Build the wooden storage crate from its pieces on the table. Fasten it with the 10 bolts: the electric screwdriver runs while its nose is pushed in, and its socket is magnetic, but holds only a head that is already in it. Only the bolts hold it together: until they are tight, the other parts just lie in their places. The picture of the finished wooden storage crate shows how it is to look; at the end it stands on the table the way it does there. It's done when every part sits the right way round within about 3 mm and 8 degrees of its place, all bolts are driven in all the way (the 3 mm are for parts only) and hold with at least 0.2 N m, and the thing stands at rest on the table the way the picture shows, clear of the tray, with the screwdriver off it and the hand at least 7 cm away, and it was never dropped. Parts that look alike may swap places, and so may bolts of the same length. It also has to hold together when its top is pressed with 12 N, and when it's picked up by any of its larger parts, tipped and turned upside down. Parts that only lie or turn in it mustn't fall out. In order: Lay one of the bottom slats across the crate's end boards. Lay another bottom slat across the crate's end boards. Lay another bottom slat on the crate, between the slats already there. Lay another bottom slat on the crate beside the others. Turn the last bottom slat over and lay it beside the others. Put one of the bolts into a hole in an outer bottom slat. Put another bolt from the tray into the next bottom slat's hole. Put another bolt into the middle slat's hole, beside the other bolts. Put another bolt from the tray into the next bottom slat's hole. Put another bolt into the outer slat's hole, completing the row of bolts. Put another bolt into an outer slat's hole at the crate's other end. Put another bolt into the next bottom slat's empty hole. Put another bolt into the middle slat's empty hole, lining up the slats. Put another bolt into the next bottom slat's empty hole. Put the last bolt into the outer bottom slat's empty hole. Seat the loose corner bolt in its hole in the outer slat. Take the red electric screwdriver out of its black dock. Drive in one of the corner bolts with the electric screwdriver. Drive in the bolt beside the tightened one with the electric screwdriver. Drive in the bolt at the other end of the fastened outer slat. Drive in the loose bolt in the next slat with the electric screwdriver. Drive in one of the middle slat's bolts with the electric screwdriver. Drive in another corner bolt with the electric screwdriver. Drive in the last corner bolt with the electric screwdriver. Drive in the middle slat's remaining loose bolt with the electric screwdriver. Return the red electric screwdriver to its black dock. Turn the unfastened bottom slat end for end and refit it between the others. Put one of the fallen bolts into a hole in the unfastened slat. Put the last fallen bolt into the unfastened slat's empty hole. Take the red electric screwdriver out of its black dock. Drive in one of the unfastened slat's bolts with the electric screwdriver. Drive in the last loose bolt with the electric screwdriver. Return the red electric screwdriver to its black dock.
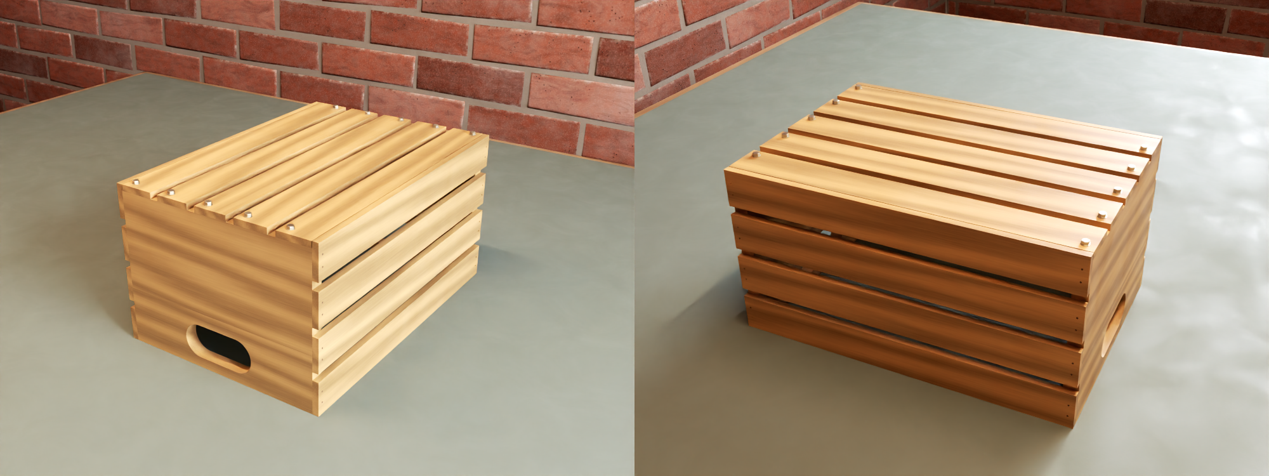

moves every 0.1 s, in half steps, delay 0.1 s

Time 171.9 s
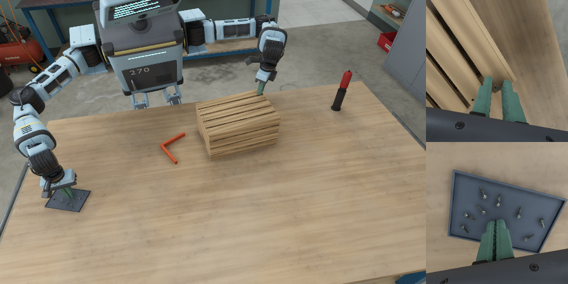C546 R349732402501600501404501470002e311663469 L547693508486599506547501588020e558649580

R502488500 L500492500
R504468502502502500500 L500478498
R523454509506510497500 L489468489500496502500
R553452520511520495500e517480488 L471466477501492506500
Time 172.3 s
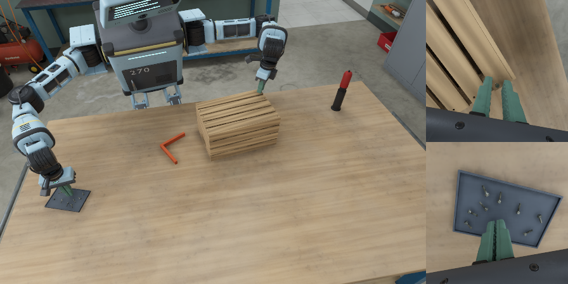C546 R350728402501600501404501471002e310662469 L547690508486599506548501588016e558649580

R578456527515528494500 L456472465501488510500
R590462530519534492500 L445484456502484514500
R594466533521536490500 L438492453502482514500
R595464535521536490500e534492482 L434492451500482514500
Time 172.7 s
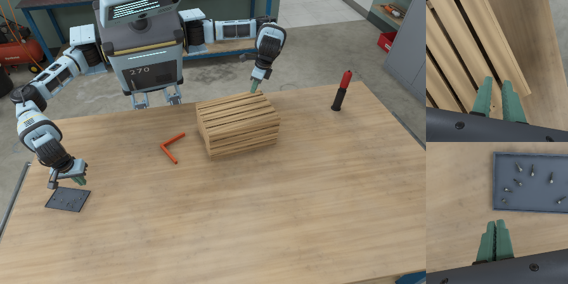C546 R367718409508599513401509495002e316659465 L536684500477597505537504593016e558647572

R595464535521536490500 L434492451500482514500e495494456
R594464533521536490500 L436492449500482514500
R596464529519536490500 L436492449500480514500
R596470531521536490500 L436494451502480514500
